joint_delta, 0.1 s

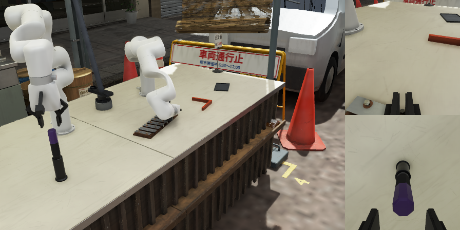R joints 19 -6 -51 116 -5 68 12, 435 -587 257, 0 0 -100, -68 -73 0, 54. L joints 51 61 -16 73 -12 113 156, 422 142 44, -47 81 -34, 87 50 0, 6. Camera 1492 -1143 757, -58 70 -41, 78 63 -3

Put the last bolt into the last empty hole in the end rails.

L501496499504499500500494
